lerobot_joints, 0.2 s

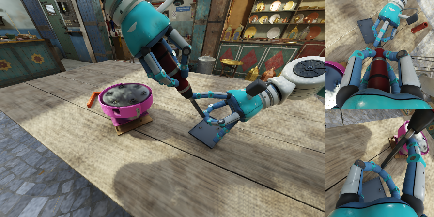R joints 45 49 -62 99 115 -44 33, 399 -74 119, -10 84 -54, 98 1 -18, 0, tips 0 -5 111, 75 0 122, 0 5 110, -85 0 118. L joints 70 45 -65 117 -98 57 -19, 390 12 238, 6 -60 -80, -23 -79 57, 23, tips 0 19 122, 19 0 122, 0 -18 122, -16 0 122. Torso joints 475. Base. Head 7 37. Camera 163 11 322, 80 10 -60, 13 -99 0
{"right_j1.pos": 44.6, "right_j2.pos": 48.9, "right_j3.pos": -62.4, "right_j4.pos": 99.0, "right_j5.pos": 114.8, "right_j6.pos": -44.1, "right_j7.pos": 33.5, "right_grip.pos": 0, "right_thumb_x.pos": 0.0, "right_thumb_y.pos": -5.3, "right_thumb_z.pos": 110.9, "right_index_x.pos": 75.4, "right_index_y.pos": 0.0, "right_index_z.pos": 122.1, "right_middle_x.pos": 0.0, "right_middle_y.pos": 5.1, "right_middle_z.pos": 110.3, "right_ring_x.pos": -84.6, "right_ring_y.pos": 0.0, "right_ring_z.pos": 117.8, "left_j1.pos": 69.8, "left_j2.pos": 45.1, "left_j3.pos": -64.8, "left_j4.pos": 117.0, "left_j5.pos": -98.2, "left_j6.pos": 57.3, "left_j7.pos": -18.8, "left_grip.pos": 18, "left_thumb_x.pos": 0.0, "left_thumb_y.pos": 18.5, "left_thumb_z.pos": 122.1, "left_index_x.pos": 19.4, "left_index_y.pos": 0.0, "left_index_z.pos": 122.4, "left_middle_x.pos": 0.0, "left_middle_y.pos": -17.8, "left_middle_z.pos": 122.1, "left_ring_x.pos": -16.3, "left_ring_y.pos": 0.0, "left_ring_z.pos": 122.5, "t1.pos": 474.6, "forward.pos": 0.0, "left.pos": 0.0, "turn_left.pos": 0.0, "pan.pos": 7.2, "tilt.pos": 36.7}

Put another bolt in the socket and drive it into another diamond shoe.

{"right_j1.pos": 44.7, "right_j2.pos": 48.9, "right_j3.pos": -62.4, "right_j4.pos": 99.1, "right_j5.pos": 114.8, "right_j6.pos": -44.0, "right_j7.pos": 33.5, "right_grip.pos": 0, "right_thumb_x.pos": 0.0, "right_thumb_y.pos": 1.5, "right_thumb_z.pos": 105.8, "right_index_x.pos": 75.4, "right_index_y.pos": 0.0, "right_index_z.pos": 122.2, "right_middle_x.pos": 0.0, "right_middle_y.pos": -5.4, "right_middle_z.pos": 102.4, "right_ring_x.pos": -84.8, "right_ring_y.pos": 0.0, "right_ring_z.pos": 118.0, "left_j1.pos": 69.6, "left_j2.pos": 45.0, "left_j3.pos": -64.6, "left_j4.pos": 116.8, "left_j5.pos": -98.1, "left_j6.pos": 57.4, "left_j7.pos": -15.6, "left_grip.pos": 6, "left_thumb_x.pos": 1.0, "left_thumb_y.pos": -5.5, "left_thumb_z.pos": 107.1, "left_index_x.pos": -16.6, "left_index_y.pos": -1.0, "left_index_z.pos": 96.4, "left_middle_x.pos": 7.0, "left_middle_y.pos": 16.2, "left_middle_z.pos": 97.9, "left_ring_x.pos": 13.7, "left_ring_y.pos": -1.0, "left_ring_z.pos": 102.4, "t1.pos": 474.7, "forward.pos": -0.1, "left.pos": 0.0, "turn_left.pos": 0.0, "pan.pos": 7.1, "tilt.pos": 36.7}
